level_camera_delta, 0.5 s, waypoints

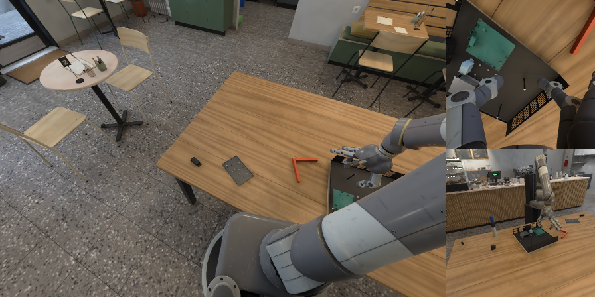R 569 677 324, 3 100 0, -22 1 98, 64, tips 0 -45 176, 30 125 157, 0 42 178, -30 125 157. Base. Head 12 56. Camera 798, 0 83 56, 100 0 0

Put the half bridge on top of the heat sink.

R407500576500459501487t500502500i500500500m500498500r500500500 B500500500
